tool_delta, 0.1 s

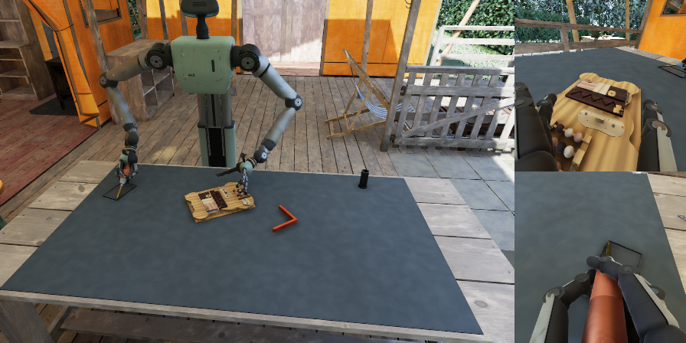R -698 926 1474, 1 61 -79, -99 -11 -9, 24, tips 0 -12 143, 23 -10 142, 0 30 147, -23 -3 144. L -147 894 1403, -70 21 -69, -70 0 71, 126, tips 0 76 145, 23 -102 130, 0 -74 147, -23 -102 129. Base. Camera 987, 0 52 86, 100 0 0

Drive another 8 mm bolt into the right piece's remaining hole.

R504503490501499500485t500521488i500501501m500467488r500499500 L500500500500500500500t500500500i500499498 B500500500
